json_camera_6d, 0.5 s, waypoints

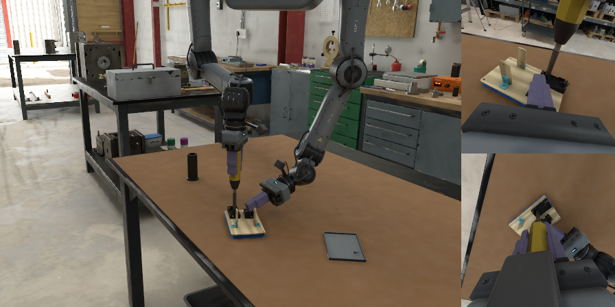R 12 45 1297, -1 96 29, 34 -27 90, 32. L 60 162 1334, -83 45 -33, -48 -25 84, 0. Base. Camera 594, 1 -96 -29
{"right": {"position": [0.012, 0.045, 1.297], "rotation": [-0.940, -0.110, 0.324, 0.342, -0.274, 0.899], "gripper": 0.032}, "left": {"position": [0.060, 0.162, 1.334], "rotation": [-0.295, -0.855, -0.425, -0.475, -0.255, 0.842], "gripper": 0.000}, "base": [0.000, 0.000, 0.000]}

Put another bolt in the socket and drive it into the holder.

{"right": {"position": [0.013, 0.051, 1.299], "rotation": [-0.940, -0.108, 0.324, 0.341, -0.273, 0.900], "gripper": 0.000}, "left": {"position": [0.062, 0.165, 1.336], "rotation": [-0.308, -0.849, -0.430, -0.476, -0.254, 0.842], "gripper": 0.000}, "base": [0.000, 0.000, 0.000]}
